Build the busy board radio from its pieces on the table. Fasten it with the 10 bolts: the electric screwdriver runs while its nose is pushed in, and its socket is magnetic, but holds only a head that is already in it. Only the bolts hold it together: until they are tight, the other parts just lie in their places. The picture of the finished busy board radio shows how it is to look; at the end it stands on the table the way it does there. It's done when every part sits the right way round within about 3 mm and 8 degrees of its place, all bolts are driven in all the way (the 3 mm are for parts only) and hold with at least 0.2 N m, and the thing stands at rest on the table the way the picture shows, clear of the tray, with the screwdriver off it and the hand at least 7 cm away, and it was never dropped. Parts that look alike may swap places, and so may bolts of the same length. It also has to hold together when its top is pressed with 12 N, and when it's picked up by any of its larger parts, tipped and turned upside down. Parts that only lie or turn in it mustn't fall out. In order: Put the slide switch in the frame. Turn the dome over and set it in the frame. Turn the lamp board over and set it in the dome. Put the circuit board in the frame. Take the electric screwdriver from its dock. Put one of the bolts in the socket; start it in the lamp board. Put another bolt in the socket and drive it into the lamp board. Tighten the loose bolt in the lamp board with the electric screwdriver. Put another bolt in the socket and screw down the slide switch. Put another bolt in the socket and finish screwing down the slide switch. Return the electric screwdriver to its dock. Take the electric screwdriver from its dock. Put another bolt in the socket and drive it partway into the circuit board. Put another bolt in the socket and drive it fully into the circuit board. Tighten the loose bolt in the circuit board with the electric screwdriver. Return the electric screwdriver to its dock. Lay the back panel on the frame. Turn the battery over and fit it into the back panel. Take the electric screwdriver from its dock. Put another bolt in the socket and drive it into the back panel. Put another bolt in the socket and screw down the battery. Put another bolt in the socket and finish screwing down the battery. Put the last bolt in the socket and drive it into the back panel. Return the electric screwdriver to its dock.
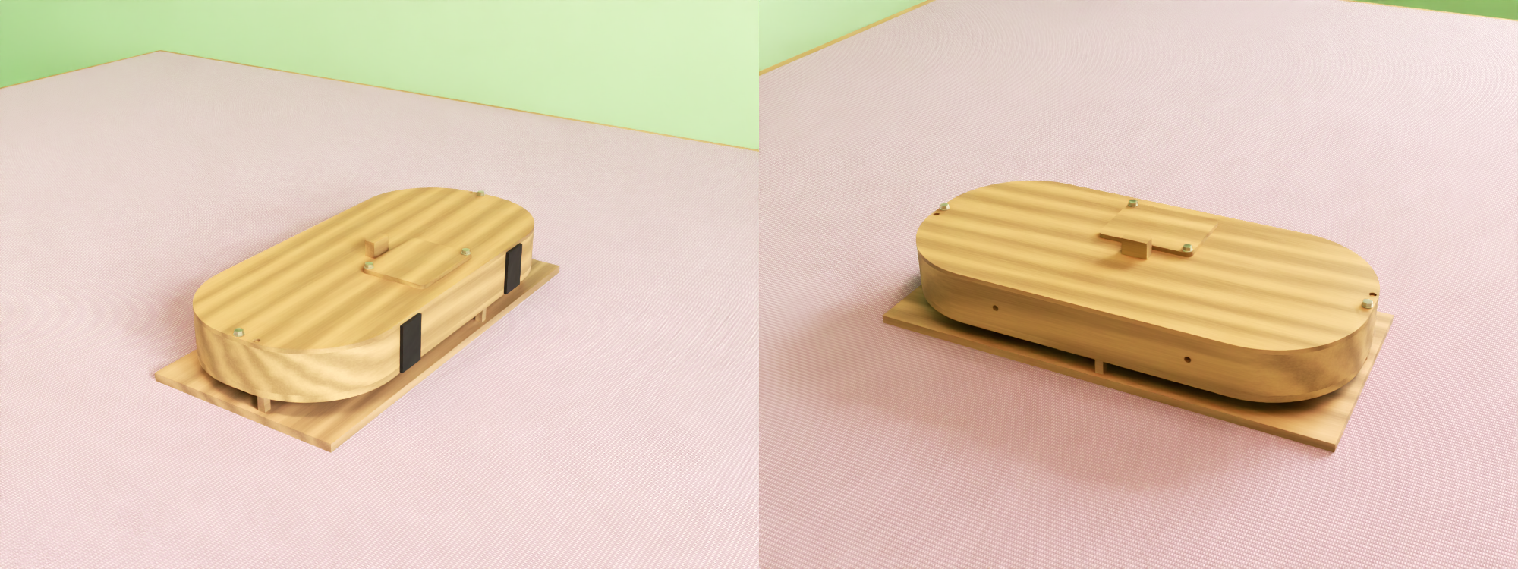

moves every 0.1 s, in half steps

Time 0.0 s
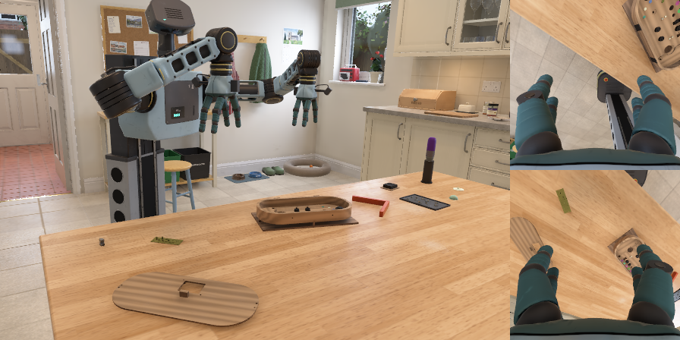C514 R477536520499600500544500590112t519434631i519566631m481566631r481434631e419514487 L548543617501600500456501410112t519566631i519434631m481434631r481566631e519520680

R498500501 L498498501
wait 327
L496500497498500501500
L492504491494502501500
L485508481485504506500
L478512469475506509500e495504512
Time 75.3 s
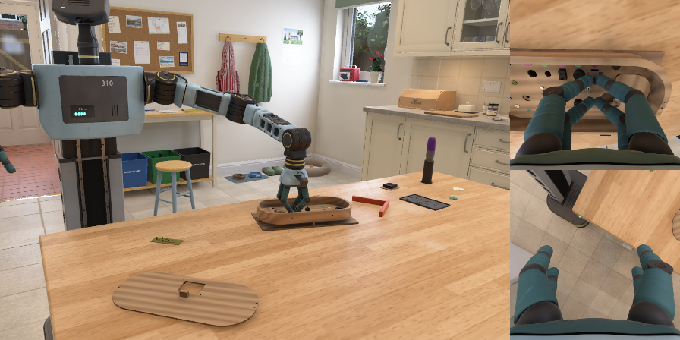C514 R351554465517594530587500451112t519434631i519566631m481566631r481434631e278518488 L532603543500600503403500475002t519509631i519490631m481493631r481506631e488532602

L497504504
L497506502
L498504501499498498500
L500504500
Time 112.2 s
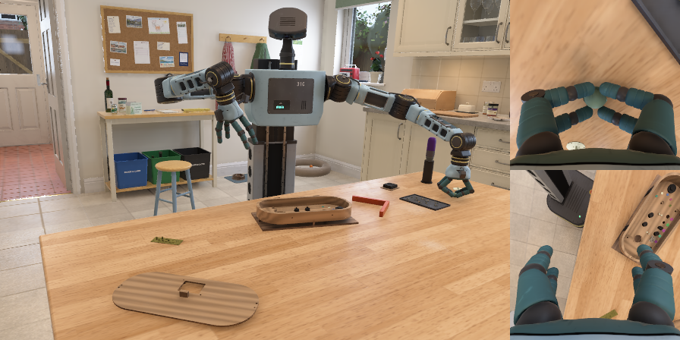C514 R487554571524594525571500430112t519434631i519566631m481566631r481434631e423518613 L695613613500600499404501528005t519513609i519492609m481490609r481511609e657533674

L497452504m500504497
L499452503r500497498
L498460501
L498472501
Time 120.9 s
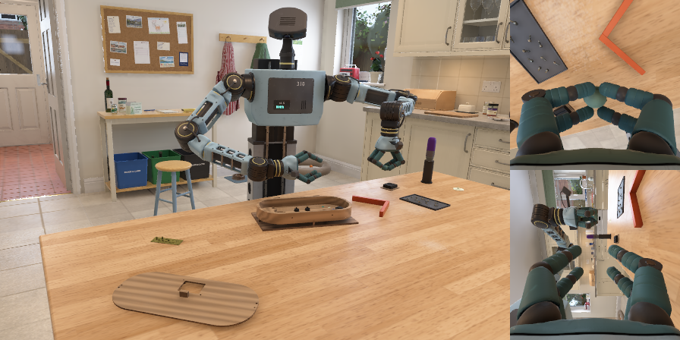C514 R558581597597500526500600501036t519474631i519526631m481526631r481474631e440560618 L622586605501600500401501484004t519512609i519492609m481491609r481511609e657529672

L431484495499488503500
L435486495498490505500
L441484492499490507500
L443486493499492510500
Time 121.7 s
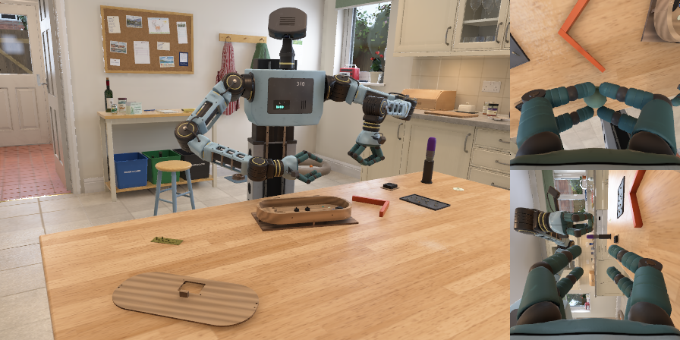C514 R558581597597500526500600500036t519474631i519526631m481526631r481474631e440560618 L603582602492600498404492474003t519512609i519492609m481491609r481511609e654533663

L473498497493500525500
L477500497492500527500
L479500496492500527500
L480500497492498527500
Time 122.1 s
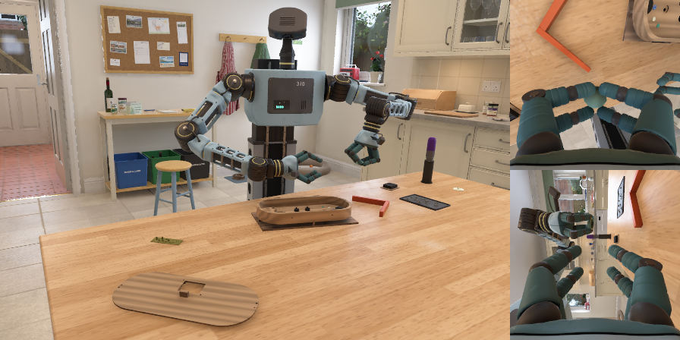C514 R558581597597500526500600500036t519474631i519526631m481526631r481474631e440560618 L597582601476597493407475474003t519512609i519493609m481491609r481511609e655533666

L480500497492500527500
L478500498491500528500
L480502497492500530500
L480502497491500528500i500504498
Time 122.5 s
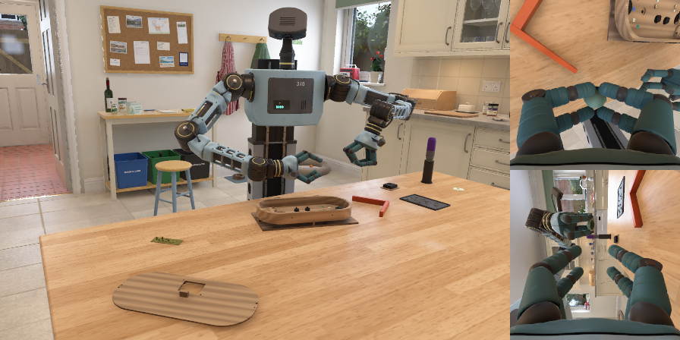C514 R558581597597500526500600500036t519474631i519526631m481526631r481474631e440560618 L593582600460591489412459476003t519512609i519493609m481492609r481510609e656534671

L479502496492500527500
L480502497492500527500
L479500496492500527500
L479500496492500527500
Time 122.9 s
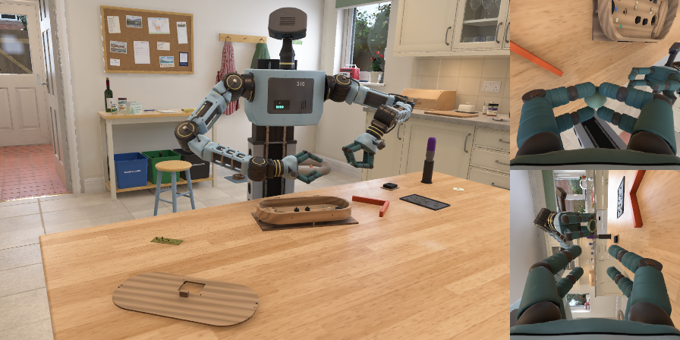C514 R558581597597500526500600500036t519474631i519526631m481526631r481474631e440560618 L590582599448584485419446478003t519512609i519493609m481492609r481510609e657535674

L479500496492500527500
L477500497492498527500
L477500497491498528500
L477502497491500528500
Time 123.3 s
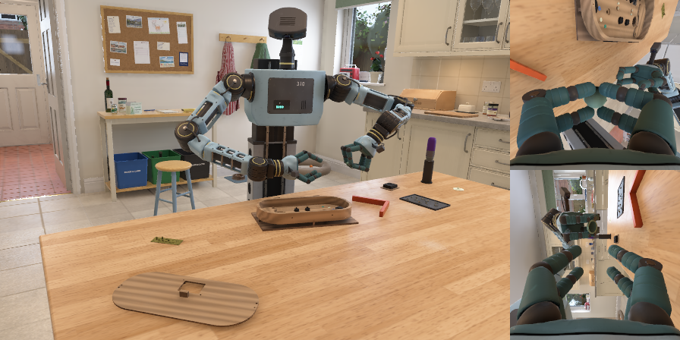C514 R558581597597500526500600500036t519474631i519526631m481526631r481474631e440560618 L586582598433572481431431480003t519512609i519493609m481492609r481510609e656536676

L477502497492500527500
L477502497492500527500
L479500496492500527500
L478500498492500527500t500497499
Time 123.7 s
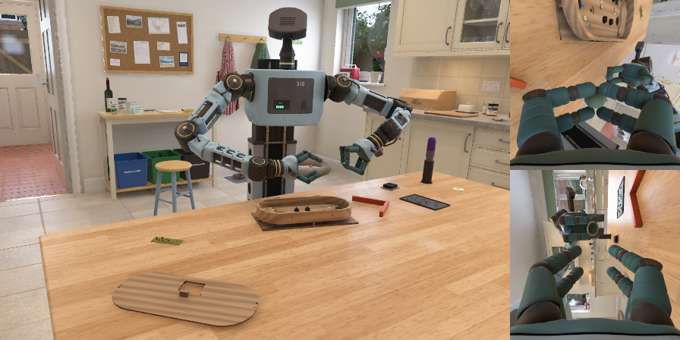C514 R558581597597500526500600500036t519474631i519526631m481526631r481474631e440560618 L582582597424561479441421483003t519512609i519493609m481492609r481510609e656539678

L477502497492500527500
L477502497492500527500
L479500496492500527500m500503498
L477498497492500527500i500504497
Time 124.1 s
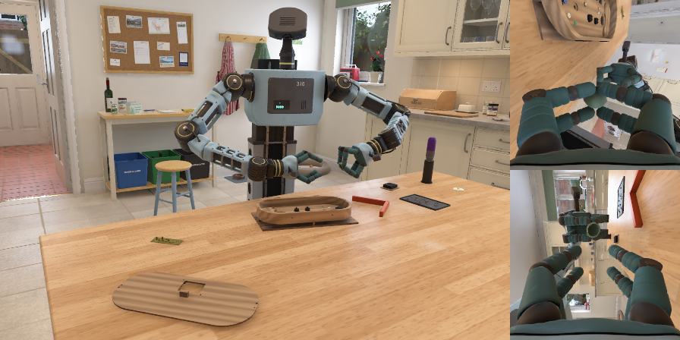C514 R558581597597500526500600500036t519474631i519526631m481526631r481474631e440560618 L578582596414545476457411488003t519511609i519493609m481492608r481510609e654544678

L476498495492498527500e487528498
L478500494492498527500
L478502494492500527500
L479502496491500528500
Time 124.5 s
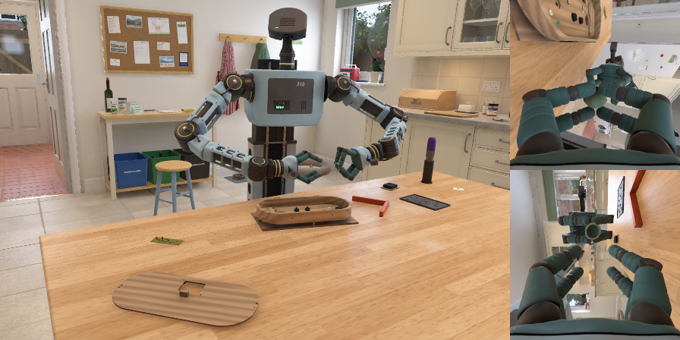C514 R558581597597500526500600500036t519474631i519526631m481526631r481474631e440560618 L574582595408529474472404492002t519511609i519493609m481492608r481510609e651549678

L477502497492500527500
L479502496492500527500
L479502496493500525500
L482502496494498522500
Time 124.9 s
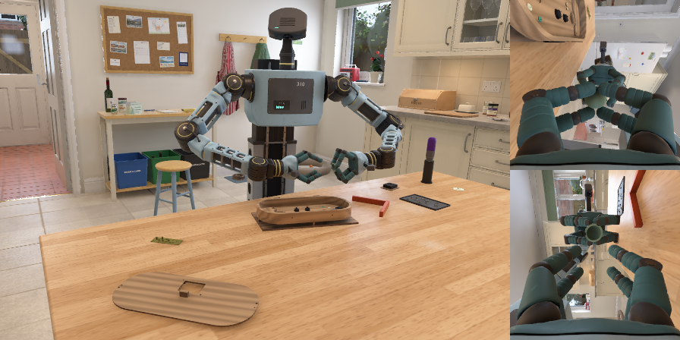C514 R558581597597500526500600500036t519474631i519526631m481526631r481474631e440560618 L571582594405515474486401496002t519511609i519493609m481492608r481510609e647556678

L486502499494498517500
L488502500496500514500
L490500499497500511500
L493500499498500508500e480520502
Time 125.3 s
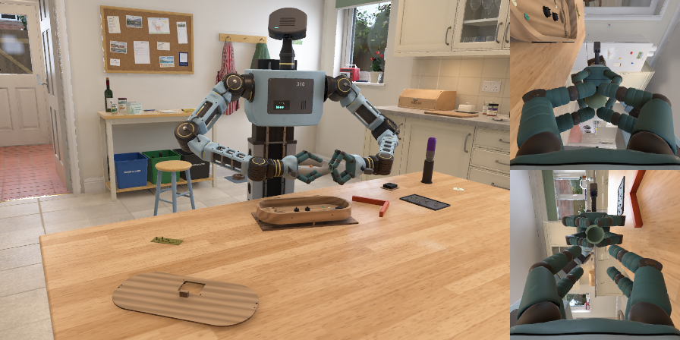C514 R558581597597500526500600500036t519474631i519526631m481526631r481474631e440560618 L568582593404503473497400499002t519511609i519493609m481493608r481510609e643560678

L494500501498500505500
hold
hold
hold
hold
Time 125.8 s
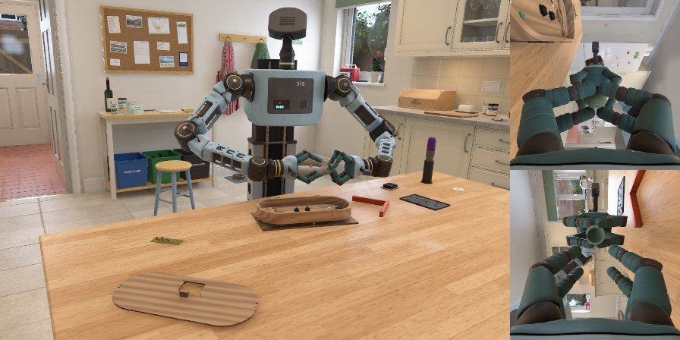C514 R558581597597500526500600500036t519474631i519526631m481526631r481474631e440560618 L568582593404501473500400499002t519511609i519493609m481493608r481510609e642562678

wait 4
R501500502
R505500502e507512508
R509500500499502498500
R514500497500504496500
R515500494e519522510
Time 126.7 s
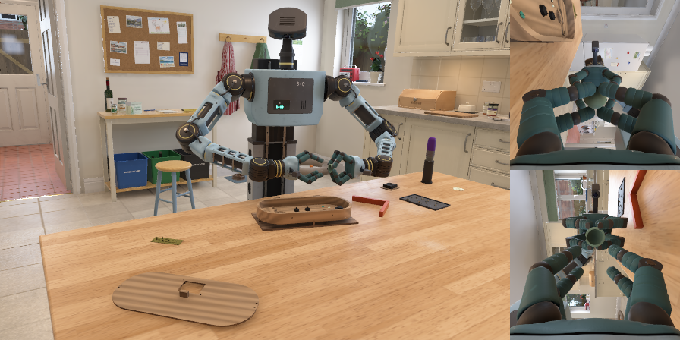C514 R559581597597500526500600500036t519474631i519526631m481526631r481474631e441562619 L568582593404501473500400499002t519511609i519493609m481493608r481510609e642562678

R514500497500502496500
R511500499498502497500
hold
hold
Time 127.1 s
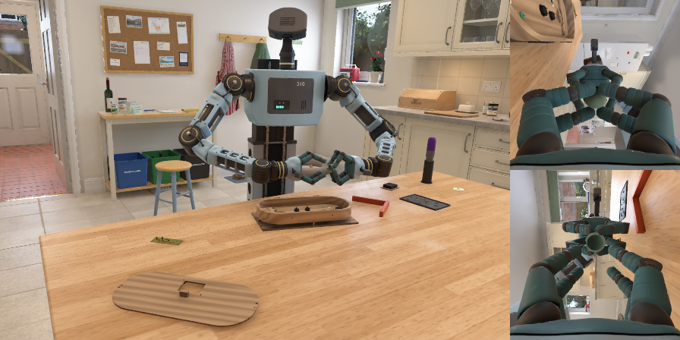C514 R562581596597497524503600500036t519474631i519526631m481526631r481474631e444565620 L568582593404501473500400499002t519511609i519493609m481493608r481510609e642562678

R498500501
hold
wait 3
R504500503
R506498503e508510507
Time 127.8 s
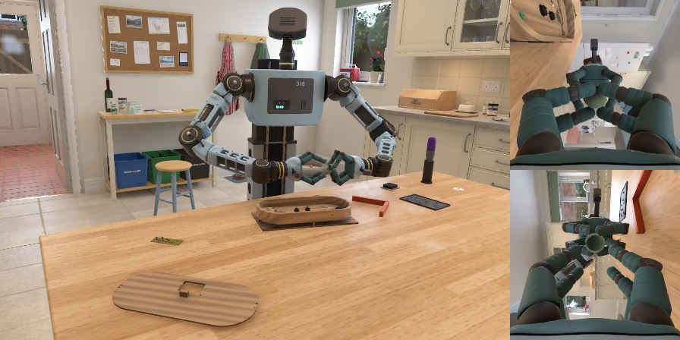C514 R562581596597497524503600499036t519474631i519526631m481526631r481474631e444565620 L568582593404501473500400499002t519511609i519493609m481493608r481510609e642562678

R514498504503502501500
R519496505
R519496505e515512503
R516498505
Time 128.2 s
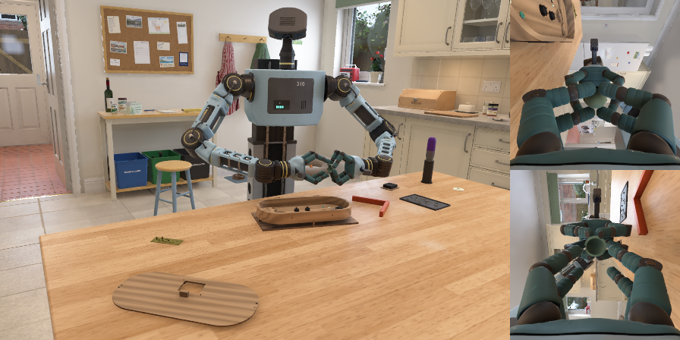C514 R565581596597497523503600501036t519474631i519526631m481526631r481474631e446567621 L568582593404501473500400499002t519511609i519493609m481493608r481510609e642562678

R510500501
hold
hold
Rt500502500i500497500m500497500r500503500
Rt500505500i500495500m500495500r500505500
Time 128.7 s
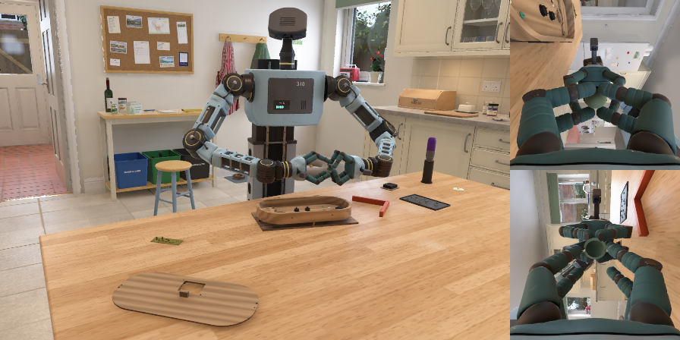C514 R566581596597497523503600501035t519474631i519526631m481526631r481474631e447568621 L568582593404501473500400499002t519511609i519493609m481493608r481510609e642562678

Ri500495500m500495500r500505500
Rt500504500i500495500m500495500r500505500
Rt500504500i500495500m500495500r500505500
Rt500504500i500495500m500495500r500505500
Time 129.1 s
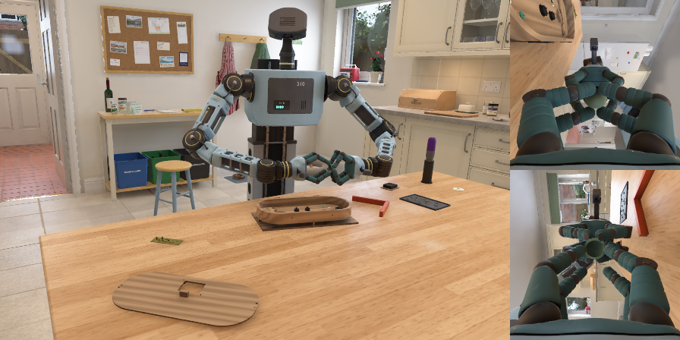C514 R566581596597497523503600501025t519480631i519520631m481520631r481480631e447568621 L568582593404501473500400499002t519511609i519493609m481493608r481510609e642562678

Rt500504500i500499500m500495500r500505500
Rt500505500m500495500r500505500
Rm500495500r500505500
Rt500505500m500495500r500505500
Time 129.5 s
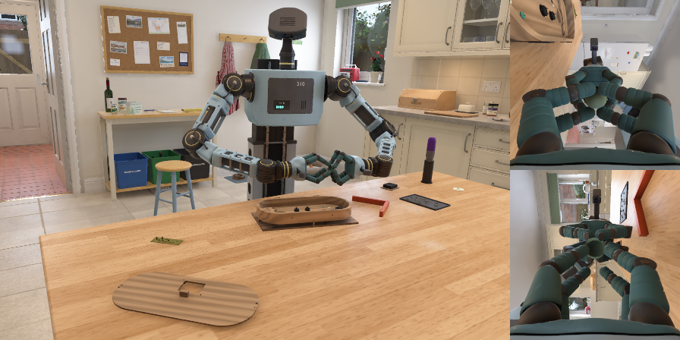C514 R566581596597497523503600501019t519485631i519520631m481514631r481486631e447568621 L568582593404501473500400499002t519511609i519493609m481493608r481510609e642562678

Rt500505500m500495500r500505500
Rt500505500m500495500r500505500
Rt500499500m500495500r500505500
Rm500495500r500505500 Lr500497498
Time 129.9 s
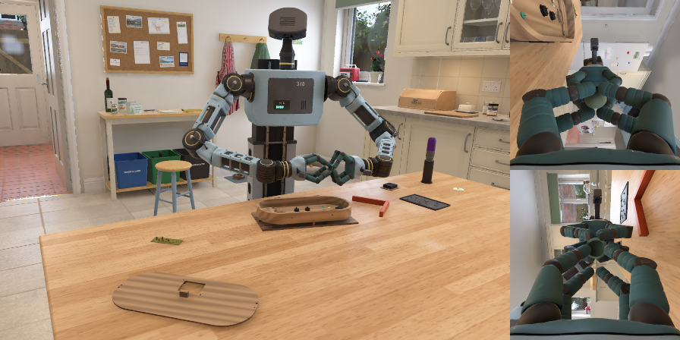C514 R566581596597497523503600501017t519487631i519520631m481508631r481492631e447568621 L568582593404501473500400499002t519511609i519493609m481493608r481510609e642562678

Rt500502499i500498499m500499499r500501499
Rt500506498i500493498m500495497r500505497
Rt500508498i500491497m500493496r500507496
hold
hold
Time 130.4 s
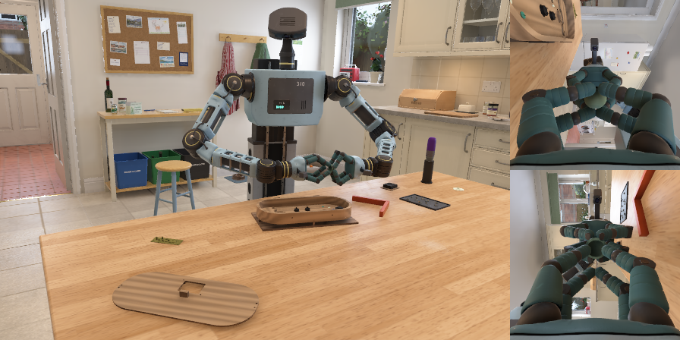C514 R566581596597497523503600501014t519487631i519517630m481506630r481494630e447568621 L568582593404501473500400499002t519511609i519493609m481493608r481510609e642562678

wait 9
Rm500495498r500505498 Lt500500499i500502499m500500499r500499499
Ri500494498 Lt500505500i500493500m500493500r500506500
Lt500511501i500486501m500486501r500512501
R501500502 Lt500512501i500484501m500485501r500514501
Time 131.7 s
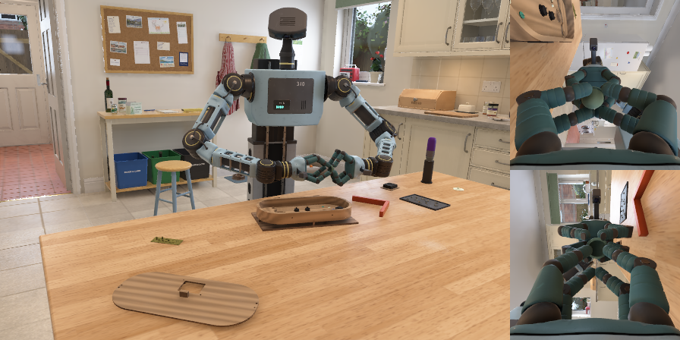C514 R566581596597497523503600501014t519489631i519518631m481506630r481494630e447568621 L568582593404500473500400499010t519515609i519489608m481489607r481513608e642562678

Ri500493498m500496498r500504498 Li500485501m500485502
Rt500503499 Li500488500m500487502r500505500
Li500494500m500488502
Li500499500m500497501
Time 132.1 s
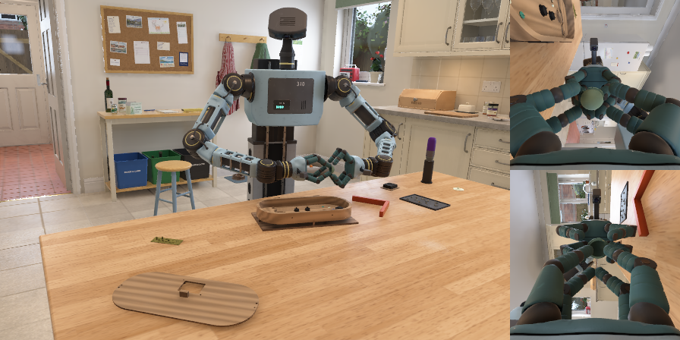C514 R566581596597497523503600501013t518490631i519519631m481506630r481494630e447568621 L568582593404501473500400499032t519523609i519475609m481475609r481523609e642562678

Li500501500m500501500
Lm500502500
Li500502500
Li500501500
L501498502
L505498504
L513498507
L520498512
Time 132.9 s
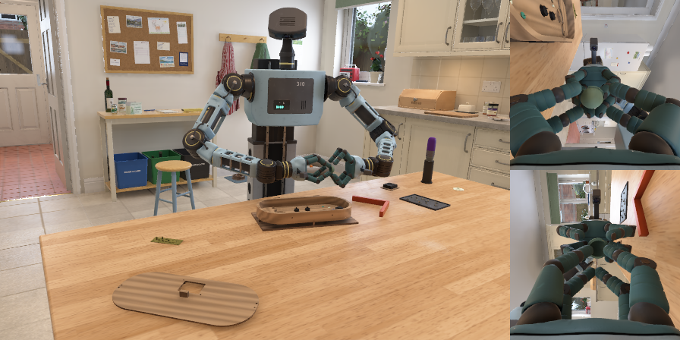C514 R566581596597497523503600501013t518490631i519519631m481506630r481494630e447568621 L568582593404501473500400499031t519523609i519477609m481477609r481523609e642562679

L536496514
L548496516e510490522
R499498503501500502500 L564494519495502496500e509492525
R499498503500500504500 L573494519489502488500
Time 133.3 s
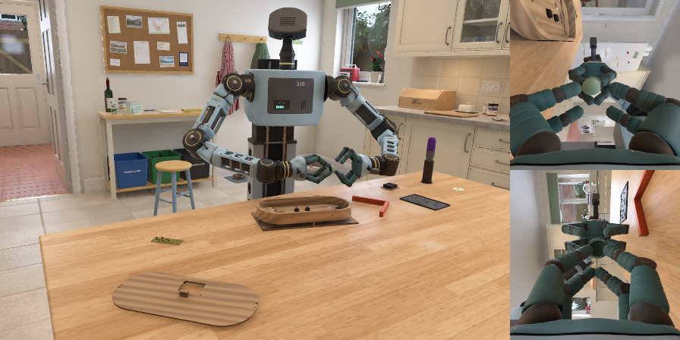C514 R566581596597497523502600501013t518490631i519519631m481506630r481494630e447568621 L576582596404501473499400500031t519523609i519477609m481477609r481523609e644560682

R499498503498500508500 L575492520477506476500
R500496500497500511500 L574488521466510464500
R498496501495500516500 L566484520454518450500
R499496503494500522500 L564482519444524442500
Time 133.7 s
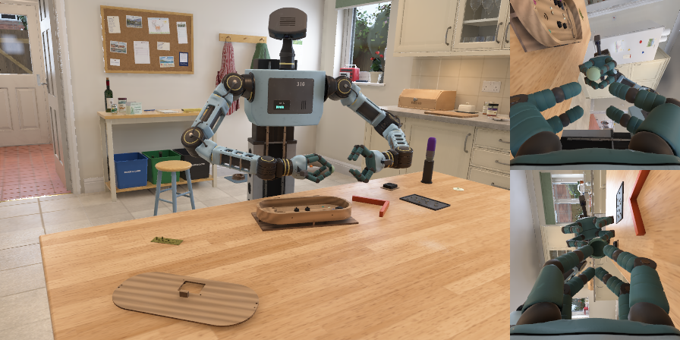C514 R566581596597504523496600500013t518490631i519519631m481506630r481494630e446565619 L589580599404515476481403518031t519523609i519477609m481477609r481523609e649554686

R497494504492500527500 L560482517439530436500
R499494503493500532500 L560482517439536436500
R498492501493500536500 L558482518440542435500
R498492501491500537500 L558482518442548438500
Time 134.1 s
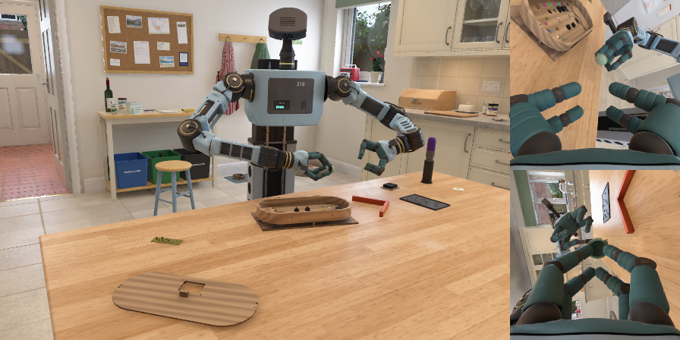C514 R567581597595522522479598496013t518490631i519519631m481506630r481494630e443557611 L600578602411543484456430556031t519523609i519477609m481477609r481523609e654545686

R498492501489500538500 L558482518445554439500
R498492501489500538500 L561482519449560442500
R500492500490500540500 L559482520453564444500
R500492500490500540500 L556480519458570446500
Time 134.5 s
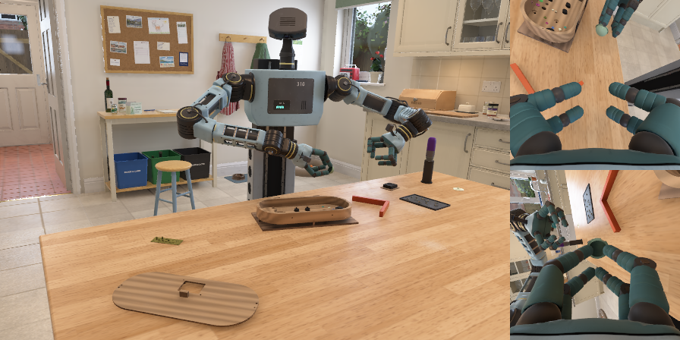C514 R567580597588544520458590490013t518490631i519519631m481506630r481494630e444544601 L611576605428569493462468587031t519523609i519477609m481477609r481523609e656539685

R501492502490500540500e532438455 L554480518463574447500e507476475
R500494500490500540500 L554480518467576450500
R500494500492500539500 L549482518474572453500
R500494500492500539500 L543486515480566461500
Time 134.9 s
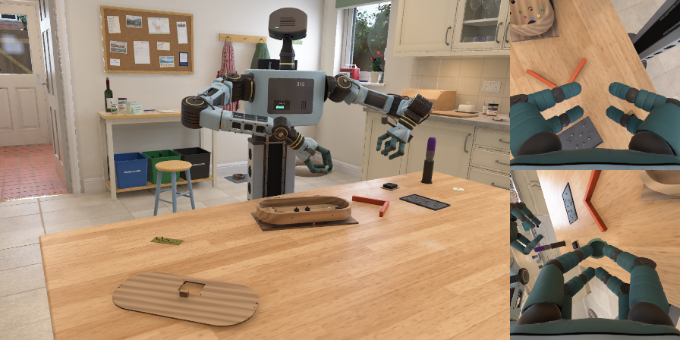C514 R567580597575564517438577485012t518490631i519518631m481506630r481494630e450534594 L621573608451587503498495600031t519523609i519477609m481477609r481523609e657535682

R501494502492500539500 L531488510485552469500
R501494502490500540500 L522492506491538480500
R501496502490500540500 L512494505496522489500
R503494505489498538500e560508485
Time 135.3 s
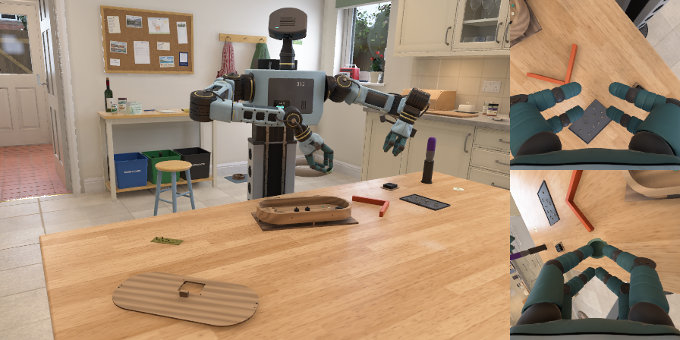C514 R567580596558580514422560482012t518490631i519518631m481506630r481494630e458528590 L627572609465593508524501597031t519523609i519477609m481477609r481523609e657534679

R503494505489498538500e565570502
R502494503489500538500e574608518
R500496500489502538500e583606525
R500498500490502540500e588580526
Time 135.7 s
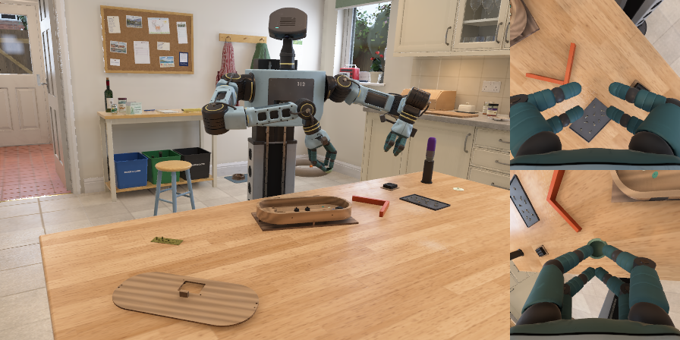C514 R567579597539592509411540478012t518490631i519518631m481506630r481494630e470541591 L627572609466594508525500597031t519523609i519477609m481477609r481523609e657534679

R501498502492502539500i500494498e589556523
R500498504491502537500e587534520
R500498504490500535500e577520514
R500496504491500533500e566508511
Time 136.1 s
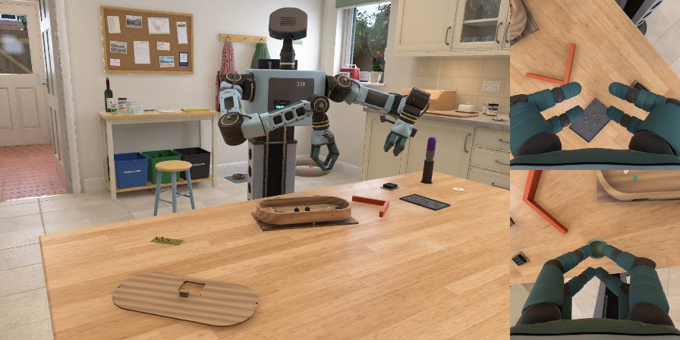C514 R567579596517598504404518478012t518490631i519518631m481506630r481494630e484549594 L627572609466594508525500597031t519523609i519477609m481477609r481523609e657534679

R499496503492500527500
R499496503494500522500e543496508
R499498503495500516500
hold
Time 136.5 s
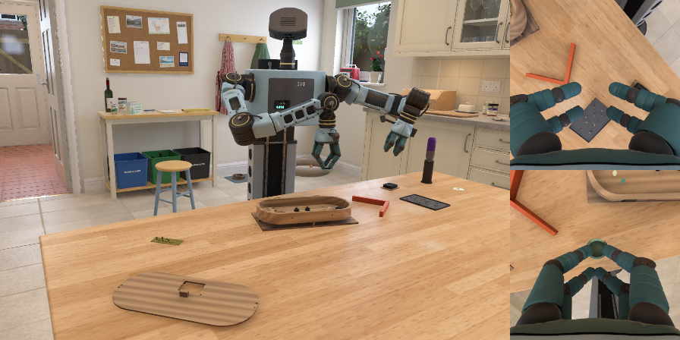C514 R567579597503600500403503477011t518490631i519518631m481506630r481494630e492549596 L627572609466594508525500597031t519523609i519477609m481477609r481523609e657534679

R499500503498500505500
hold
hold
hold
hold
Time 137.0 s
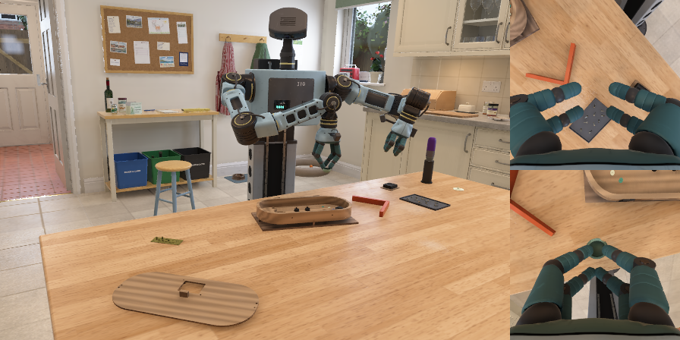C514 R567579597500600499403500477011t518490631i519517631m481506630r481494630e494548596 L627572609466594508525500597031t519523609i519477609m481477609r481523609e657534679

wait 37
R496498500500498500500
R495498498500494500500
R494498497500488500500
R493500492499482498500
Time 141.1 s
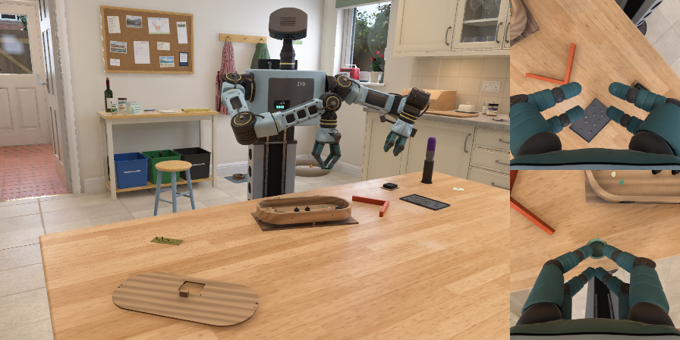C514 R567579596500600500404500473011t518490631i519517631m481506630r481494630e493548596 L627572609466594508525500597031t519523609i519477609m481477609r481523609e657534679

R490502490499472498500
R488502486499464498500e484486488
R485500486500456500500e479472482
R484500484500450500500e476462477
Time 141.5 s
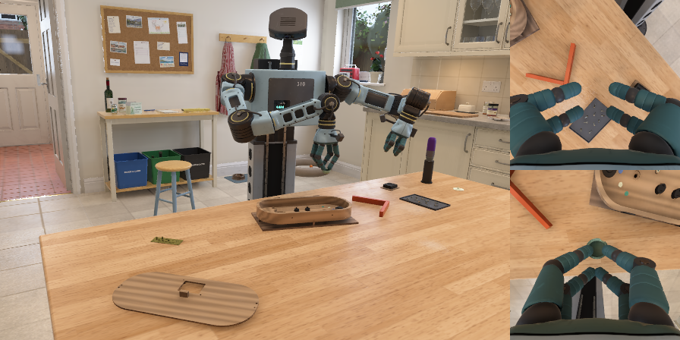C514 R565580594501600499412500453011t518490631i519517631m481506630r481494630e491546594 L627572609466594508525500597031t519523609i519477609m481477609r481523609e657534679

R480502481502444499500e470456475
R479502480501438497500
R479500480501436497500
R478498480501434497500
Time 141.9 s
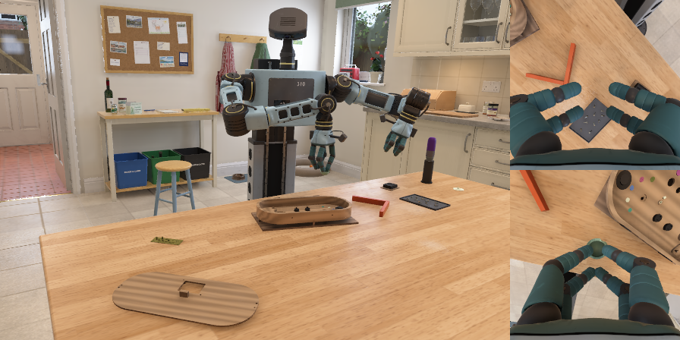C514 R563580591502600500431501428011t518490631i519517631m481506630r481494630e486540590 L627572609466594508525500597031t519523609i519477609m481477609r481523609e657534679

R479500482499436498500
R479502482499434498500
R479504480499434498500
R480504477499434498500
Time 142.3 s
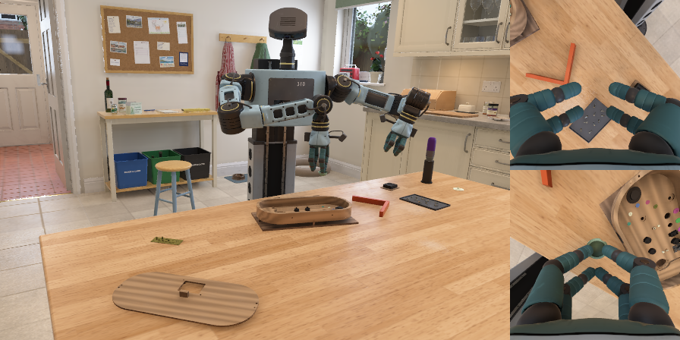C514 R559581588503600501469501405011t518490631i519517631m481506630r481494630e482538589 L627572609466594508525500597031t519523609i519477609m481477609r481523609e657534679

R479504475499434498500e481484495
R480504477499436498500
R480502477499434498500
R480504477499434498500
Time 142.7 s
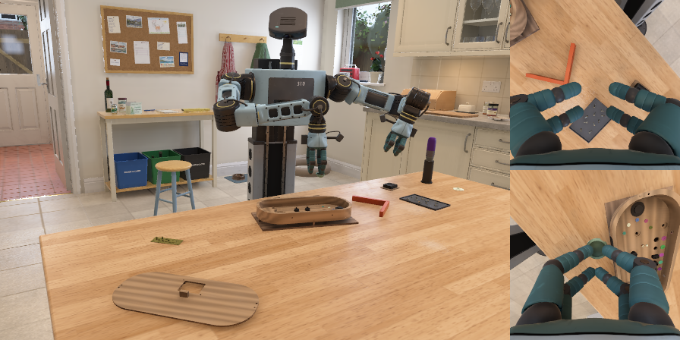C514 R556581584503600501503501400011t518490631i519517631m481506630r481494630e478536589 L627572609466594508525500597031t519523609i519477609m481477609r481523609e657534679

R480502477499434498500
R480500477499434498500
R478498478497434499500
R477500476497434499500
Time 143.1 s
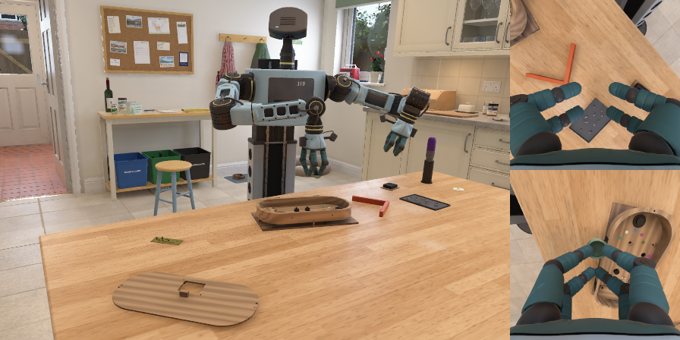C514 R552582579504600502546500411011t518490631i519517631m481506630r481494630e475535588 L627572609466594508525500597031t519523609i519477609m481477609r481523609e657534679

R478502478496436497500
R479502480498436497500
R479502480499434498500
R479502480499434498500
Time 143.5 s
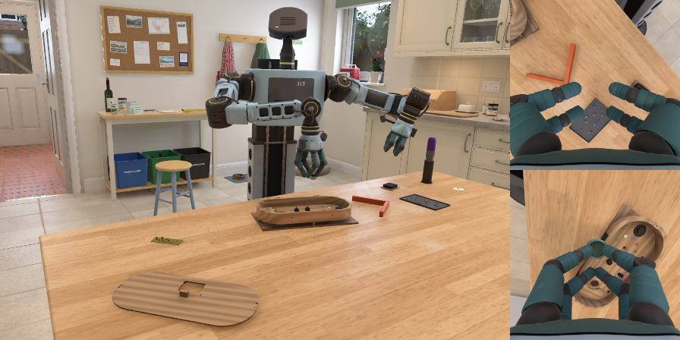C514 R548582575504600502576498435011t518490631i519517631m481506630r481494630e472534588 L627572609466594508525500597031t519523609i519477609m481477609r481523609e657534679

R481502479497434499500e486486496
R481502479496434497500
R481502479496434497500
R480502477496434497500
